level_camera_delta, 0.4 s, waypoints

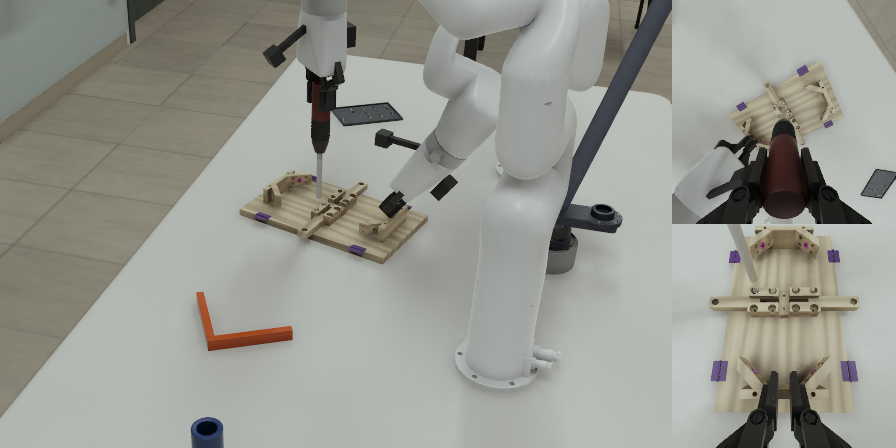R 139 821 1465, -48 83 27, 50 1 86, 11. L -1 628 1501, 0 100 0, -50 0 87, 34. Camera 896, 2 51 86, 100 -4 0

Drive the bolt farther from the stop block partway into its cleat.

R501507503500500500500 L497509499500500500466
